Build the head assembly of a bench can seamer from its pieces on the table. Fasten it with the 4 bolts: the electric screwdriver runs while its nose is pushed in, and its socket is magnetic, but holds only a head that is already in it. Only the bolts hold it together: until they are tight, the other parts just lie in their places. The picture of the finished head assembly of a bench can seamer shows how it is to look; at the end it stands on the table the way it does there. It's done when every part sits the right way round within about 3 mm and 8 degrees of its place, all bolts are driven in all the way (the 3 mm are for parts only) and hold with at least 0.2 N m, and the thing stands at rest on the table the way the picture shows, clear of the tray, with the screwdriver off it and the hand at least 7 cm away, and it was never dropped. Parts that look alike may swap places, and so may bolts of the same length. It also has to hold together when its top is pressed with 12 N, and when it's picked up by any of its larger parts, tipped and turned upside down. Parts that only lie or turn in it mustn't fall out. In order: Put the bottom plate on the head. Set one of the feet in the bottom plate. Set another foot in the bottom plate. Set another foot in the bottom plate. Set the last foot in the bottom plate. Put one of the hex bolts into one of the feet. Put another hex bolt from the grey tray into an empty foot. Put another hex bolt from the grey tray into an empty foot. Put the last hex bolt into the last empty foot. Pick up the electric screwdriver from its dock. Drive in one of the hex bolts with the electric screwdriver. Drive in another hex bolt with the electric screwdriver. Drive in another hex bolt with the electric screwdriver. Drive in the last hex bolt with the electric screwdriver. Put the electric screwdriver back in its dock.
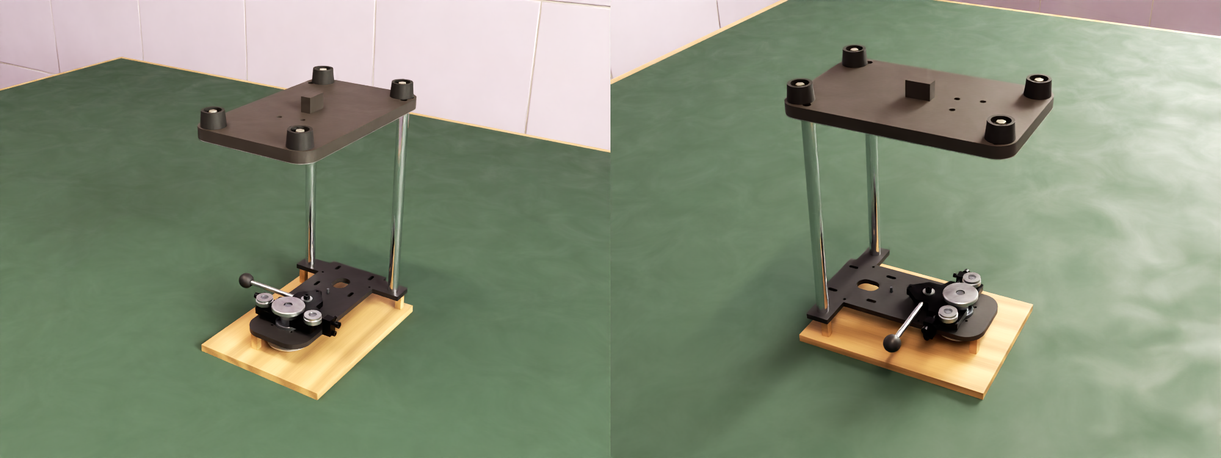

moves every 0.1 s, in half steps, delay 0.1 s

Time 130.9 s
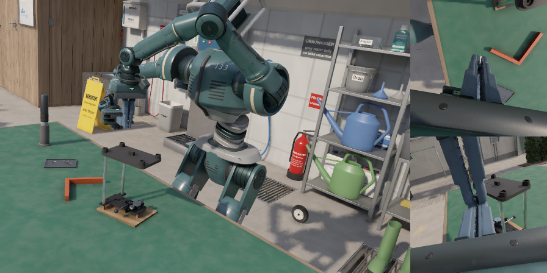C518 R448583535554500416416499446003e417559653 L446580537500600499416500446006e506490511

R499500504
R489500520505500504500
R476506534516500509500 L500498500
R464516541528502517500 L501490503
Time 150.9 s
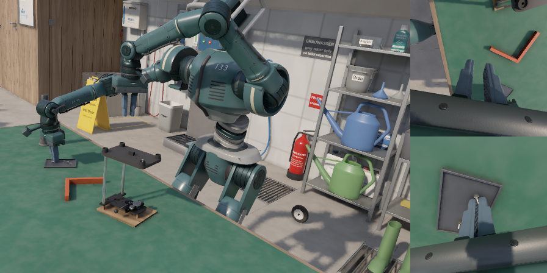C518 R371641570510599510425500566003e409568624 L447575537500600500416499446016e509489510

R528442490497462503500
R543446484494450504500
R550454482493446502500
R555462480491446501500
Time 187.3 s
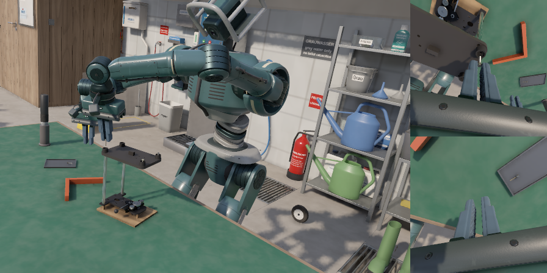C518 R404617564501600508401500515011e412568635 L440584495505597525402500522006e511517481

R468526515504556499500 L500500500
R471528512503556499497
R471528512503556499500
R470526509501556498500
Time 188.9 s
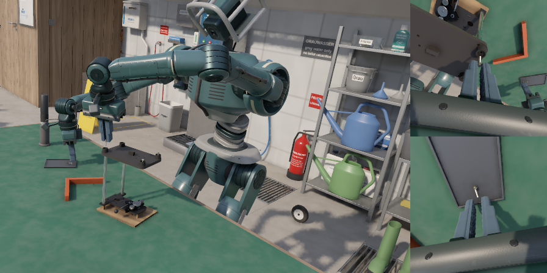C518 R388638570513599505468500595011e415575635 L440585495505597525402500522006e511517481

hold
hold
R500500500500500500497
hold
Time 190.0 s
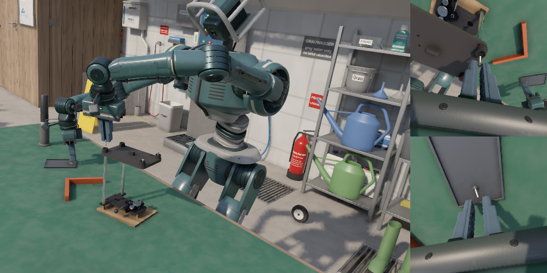C518 R388637570513599505468500595014e415575635 L440585495505597525402500522006e511517481

hold
hold
L500502500
L498504499
L498508499
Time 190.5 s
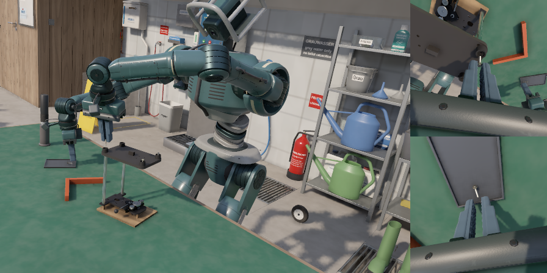C518 R388637570513599505468500595011e415575635 L440585495505597525402500522006e511517481

R500500500500500500503 L500510500
L500510500
R500500500500500500497
L500504500
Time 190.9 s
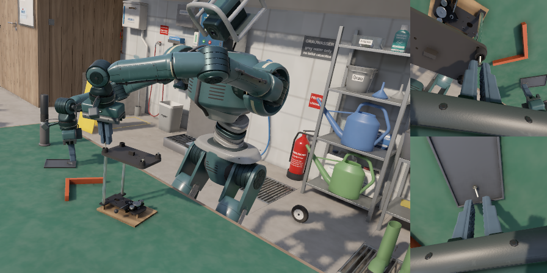C518 R388637570513599505468500595013e415575635 L440587495505597525402500522006e510518481

hold
L500502500
L500502500
hold
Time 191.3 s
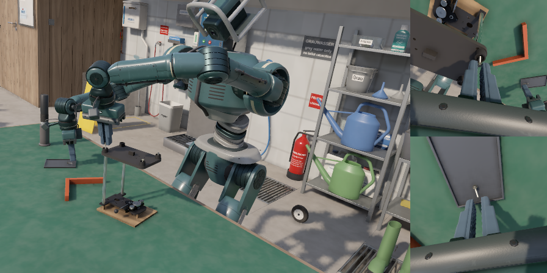C518 R388637570513599505468500595011e415575635 L440587495505597525402500522006e510518481

hold
L500502500
L501502498
L503502499
L502500501
hold
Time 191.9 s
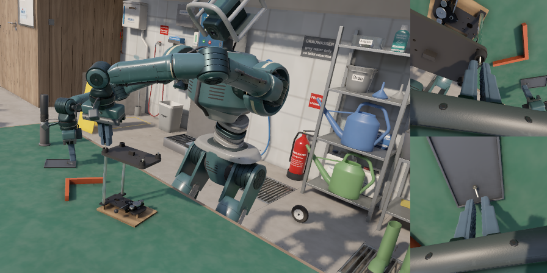C518 R388637570513599505468500595011e415575635 L440588495505597525402500522006e511518481

L497498501
L497500503
L496500501
hold
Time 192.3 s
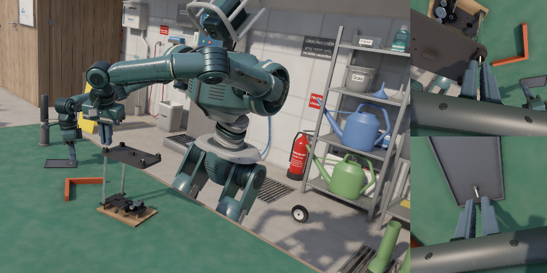C518 R388637570513599505468500595011e415575635 L440587495505597525402500522006e510518481

L499500497
hold
L501500496
L503500497
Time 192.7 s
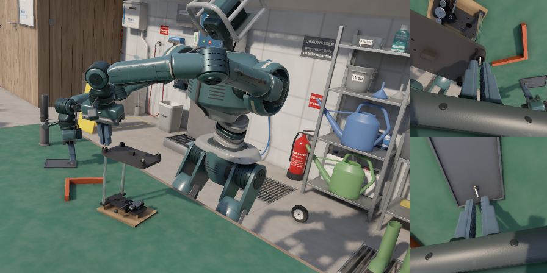C518 R388637570513599505468500595011e415575635 L439588495505597525402500522006e510519481

hold
L503500499
L504500501
L503500503
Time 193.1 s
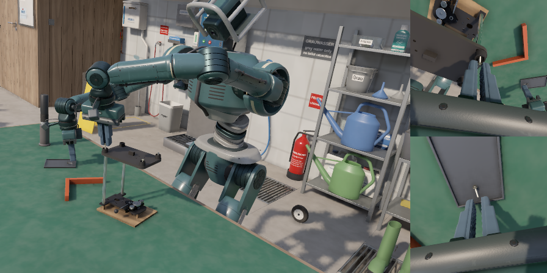C518 R388637570513599505468500595011e415575635 L440588494505597525402500522006e510518481

L499500504
L497500503
L497500501
L498500499
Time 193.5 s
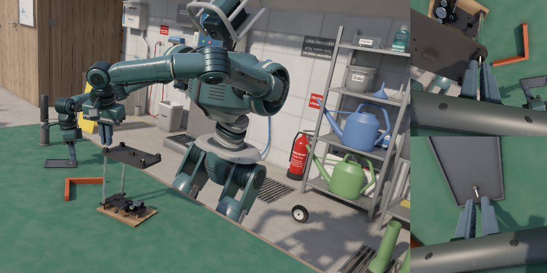C518 R388637570513599505468500595011e415575635 L440588495505597524402500522006e510518481

L499502497
hold
hold
hold
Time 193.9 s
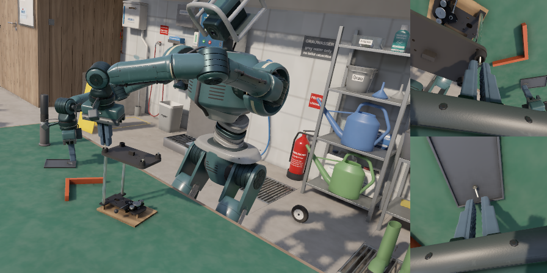C518 R388637570513599505468500595011e415575635 L440588495505597525402500522006e510519481

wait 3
L502502501
L502504501
L500506500
L498508499
L500506500
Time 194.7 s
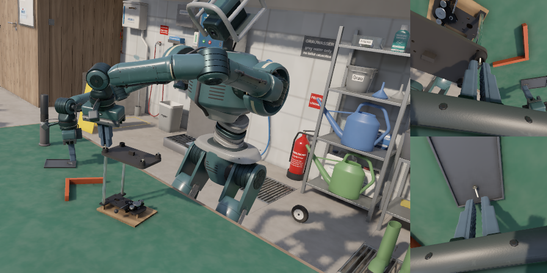C518 R388637570513599505468500595011e415575635 L440589495505597525402500522006e510519481

hold
L502502501
L501502503
hold
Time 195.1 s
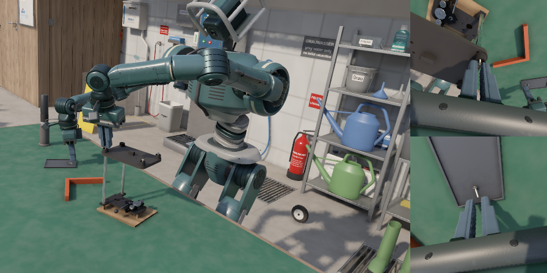C518 R388637570513599505468500595011e415575635 L440589495505597525402500522006e510519481

L497500501
hold
L500502500
hold
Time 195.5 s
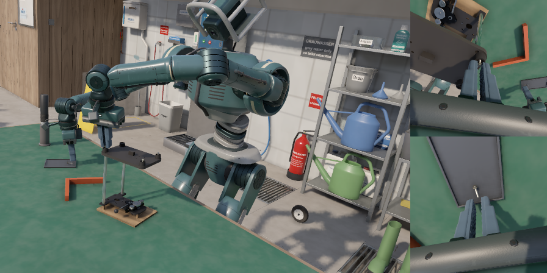C518 R388637570513599505468500595011e415575635 L440590495505597525402500522006e510519481

hold
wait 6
L500500500500500500514
L500500500500500500510
hold
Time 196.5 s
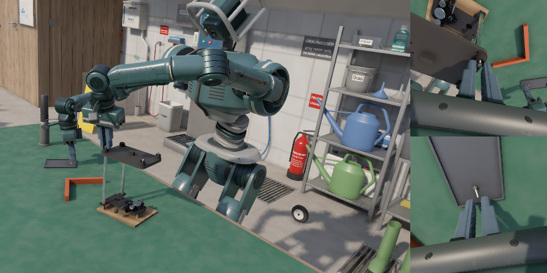C518 R388637570513599505468500595011e415575635 L440590495505597525402500522014e510520481

hold
hold
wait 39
L500498500
R496506499 L501488498
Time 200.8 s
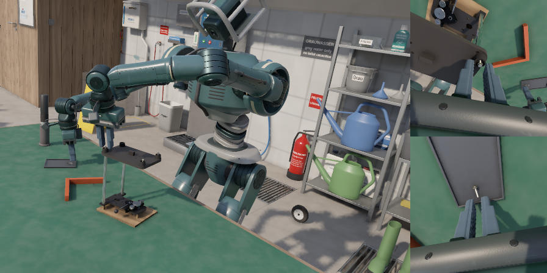C518 R388637570513599505468500595011e415575635 L440590495505597525402500522016e510520481

R494510498 L501476496500496500500
R494512498 L499462497497490501500
R496512499 L499454510496484501500
R498510499 L505456544489470501500e513440517
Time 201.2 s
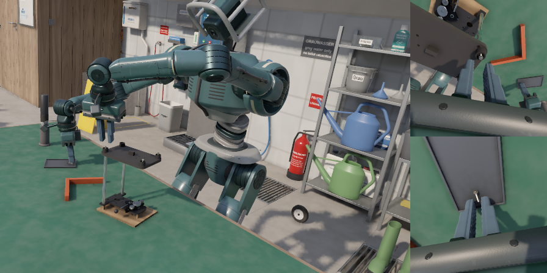C518 R387639570513599505468500595011e415575634 L440584495504597524401500517016e511517481

R500508500 L509462576485458500500
R500506500 L514472593485454500500
R500504500 L516480595485454500500
R502504501 L517484598486454498500
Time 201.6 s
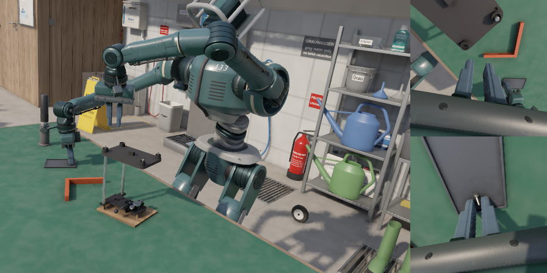C518 R387641570513599504468500595011e415576633 L442576511498599514401500487016e513503487

L516484595487456496500
L515488585489460494500
L512494569491466495500
L509500549493476496500
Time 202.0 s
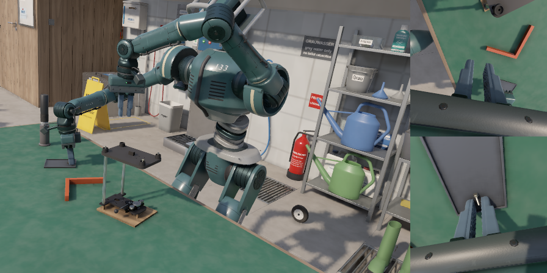C518 R387641570513599504468500595011e415577633 L445573530498600503410499457016e511491501

L508504534495484496500
L503510518498490499500
L500514506
hold
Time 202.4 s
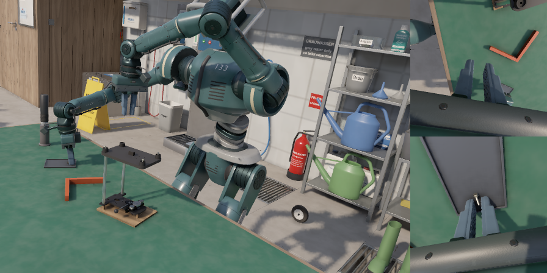C518 R387641570513599505468500595011e415577634 L446575537499600499415499447016e509489509

hold
L498500499500500500500
hold
L500500500
hold
R498502499
hold
R500504500
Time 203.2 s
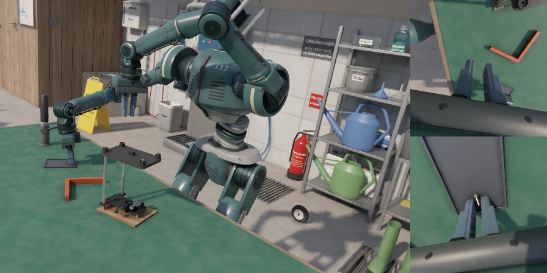C518 R387641570513599505468500595011e415577633 L447576537499600500415499447016e508489509

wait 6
R500504500500500500497
hold
hold
R502504501501500498497
